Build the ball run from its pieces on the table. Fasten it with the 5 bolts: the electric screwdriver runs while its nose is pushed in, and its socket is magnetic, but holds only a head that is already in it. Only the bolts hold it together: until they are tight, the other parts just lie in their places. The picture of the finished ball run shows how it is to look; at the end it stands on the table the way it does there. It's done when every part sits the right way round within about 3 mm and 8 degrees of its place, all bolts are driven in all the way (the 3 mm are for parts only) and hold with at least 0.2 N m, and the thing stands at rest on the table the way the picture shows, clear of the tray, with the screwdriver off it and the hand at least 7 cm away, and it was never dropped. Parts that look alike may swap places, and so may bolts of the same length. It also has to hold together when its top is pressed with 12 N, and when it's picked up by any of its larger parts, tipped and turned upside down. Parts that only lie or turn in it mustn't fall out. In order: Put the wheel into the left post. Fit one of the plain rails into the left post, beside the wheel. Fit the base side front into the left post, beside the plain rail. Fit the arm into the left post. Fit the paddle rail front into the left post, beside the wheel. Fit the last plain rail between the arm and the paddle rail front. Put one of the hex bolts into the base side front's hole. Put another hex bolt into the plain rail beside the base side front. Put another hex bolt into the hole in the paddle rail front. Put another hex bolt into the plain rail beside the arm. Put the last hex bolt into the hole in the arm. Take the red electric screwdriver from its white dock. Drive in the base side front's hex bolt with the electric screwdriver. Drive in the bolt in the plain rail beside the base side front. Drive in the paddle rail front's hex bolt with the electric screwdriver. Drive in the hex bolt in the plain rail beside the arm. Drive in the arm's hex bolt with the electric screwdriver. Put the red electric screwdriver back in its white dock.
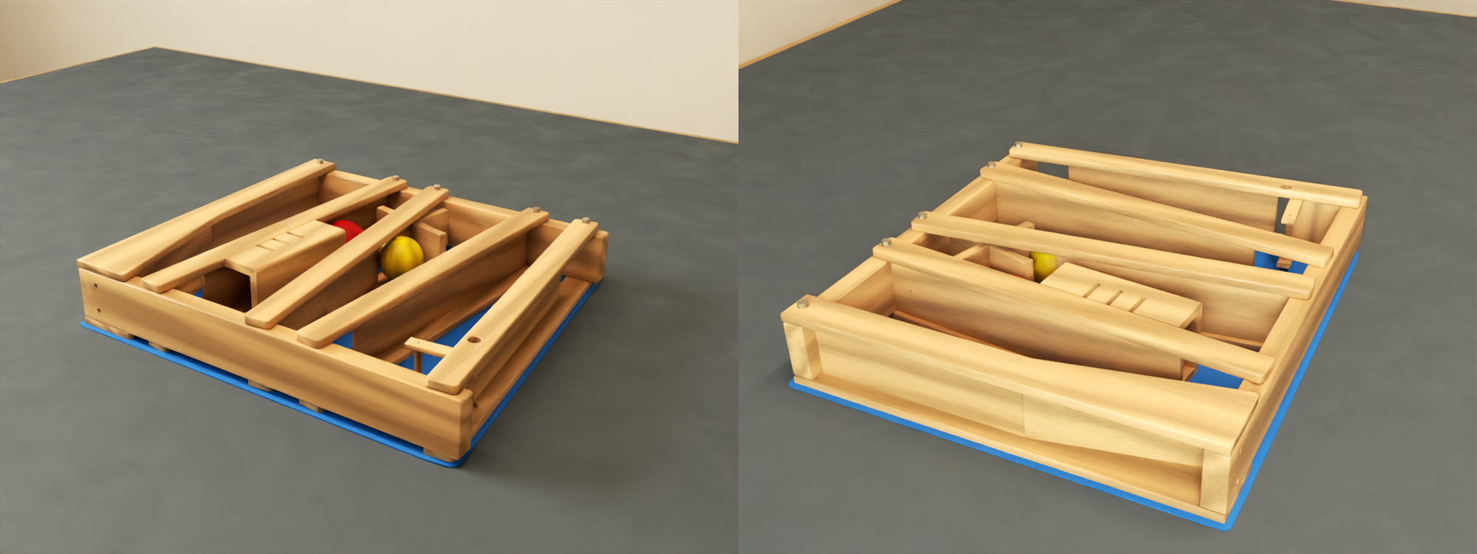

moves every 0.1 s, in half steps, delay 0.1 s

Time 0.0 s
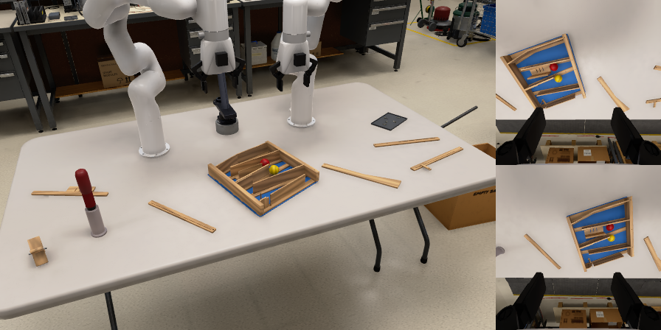C532 R473619556500600500594500534089e382565612 L533629581500600500594500533089e564567683

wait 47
R499500496500502500471
R497502484500504500500
R494504469498508500500
R491508449498516500500
R488510433496522503500
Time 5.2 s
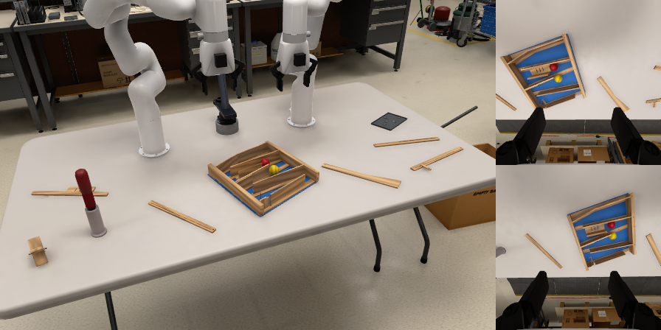C532 R472619553500600499595501531078e383565612 L533629581500600500594500533089e564567683

R482510412496528503500
R480510404496530501500
R473514395496532501500
R467518398496530503500
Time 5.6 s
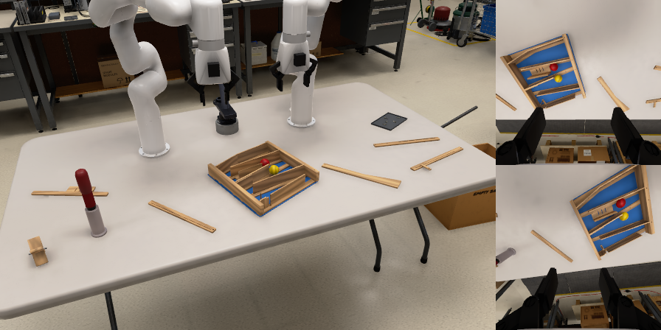C532 R469621536498600497599502513060e391564609 L533629581500600500594500533089e564567683

R459520400496528503500
R454524403496528503500
R453524413496526501500
R450528418498526500500
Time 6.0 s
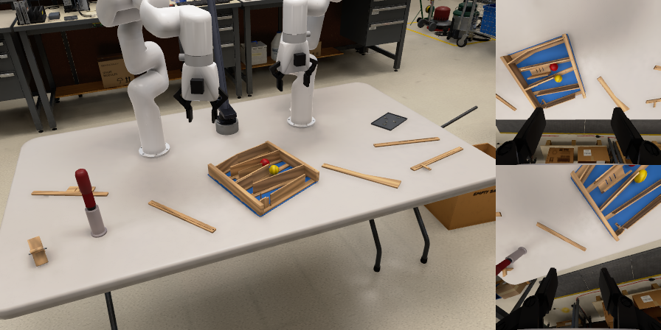C532 R461625515495600496600504492060e400565603 L533629581500600500594500533089e564567683

R442526417498526500500
R440530419498526500500
R439530422498524500500
R438530426498522500500
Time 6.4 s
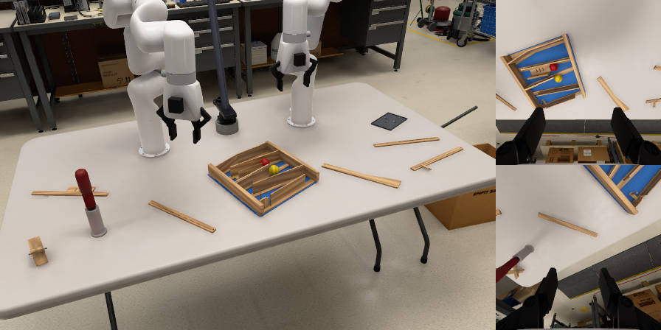C532 R450631498494600496596505473060e407566597 L533629581500600500594500533089e564567683

R432534429500524500500
R425534435500524500500
R419536438498522500500
R420534442498522500500e515520463
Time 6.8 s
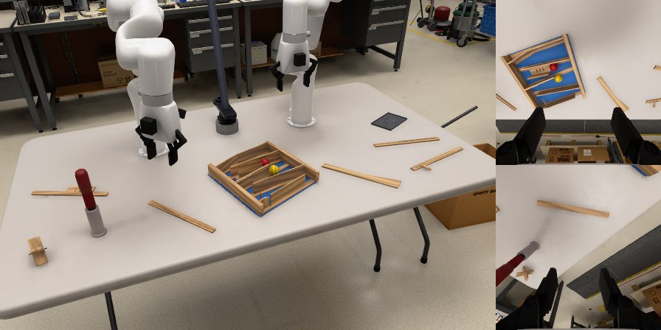C532 R435638483493600498590505457060e412570588 L533629581500600500594500533089e564567683

R419534446500522498500
R418532452500522498500
R412530455498522498500
R411536459500522498500
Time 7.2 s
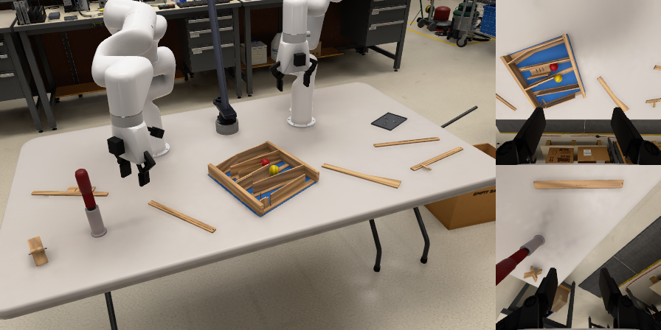C532 R418645472493600498582505443060e414575579 L533629581500600500594500533089e564567683

R412538461500520498500
R408540464500520498500e494530454
R409542468500520498500
R407540472500520498500
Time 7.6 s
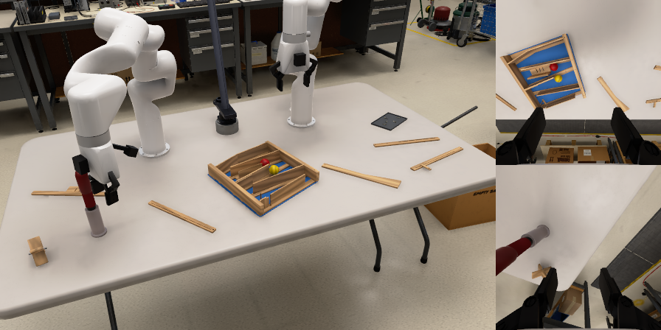C532 R399653463494600500572504431060e413580570 L533629581500600500594500533089e564567683

R407536479498522498500
R408536486498520498500
R406538489500520498500
R403538492500520498500
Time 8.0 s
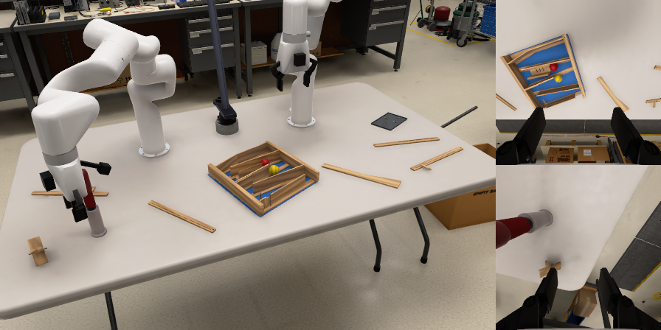C532 R380661459495600500561503421060e408585562 L533629581500600500594500533089e564567683

R408538497500520498500e473526473
R407540501497520496500
R403542504497522496500
R405540501498520498500
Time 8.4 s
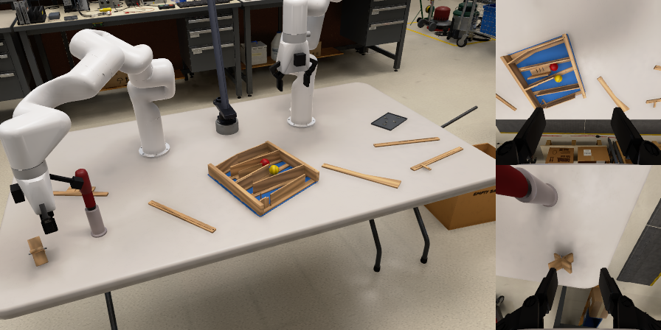C532 R360670458497600501549502413060e402591555 L533629581500600500594500533089e564567683

R417540501500518498500
R429542503500514498500
R448538504498510498500
R472530501498506498500
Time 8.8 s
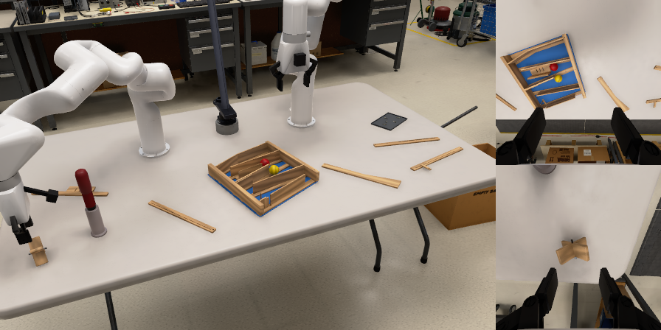C532 R342678458499600501536501407060e393598550 L533629581500600500594500533089e564567683

R486520501e499512492
R490512502
R500502500
hold
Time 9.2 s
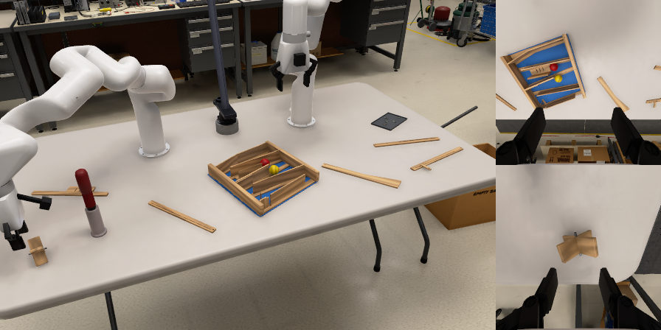C532 R338683459500600500534500406060e391600549 L533629581500600500594500533089e564567683

hold
hold
hold
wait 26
R500500500500502500464
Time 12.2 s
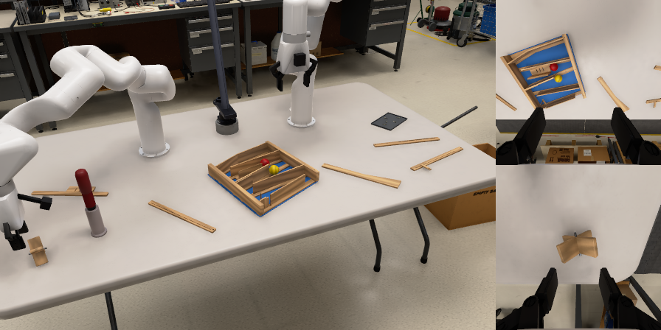C532 R338683459500600500534500406060e392600549 L533629581500600500594500533089e564567683

R496502503500508498500
R493502505499518494500
R486502513500538488500
R483500517499556482500
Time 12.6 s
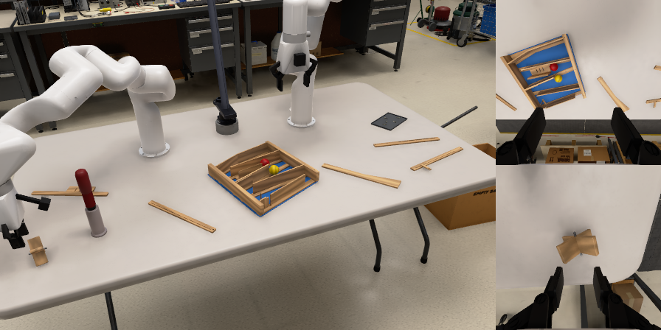C532 R337683459503600500525499403039e391600549 L533629581500600500594500533089e564567683

R482498524498574476500
R482498526499584472500
R483498528500588467500e479490510
R485500527502586467500
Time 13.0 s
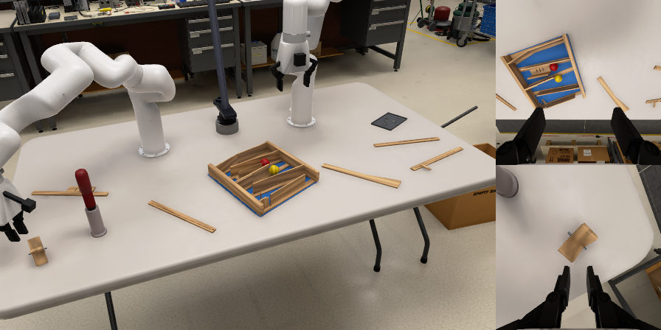C532 R333683464518598493470499405024e386598550 L533629581500600500594500533089e564567683

R488498523506586466500
R490496520508586466500
R492498522512584463500
R495498519512580463500
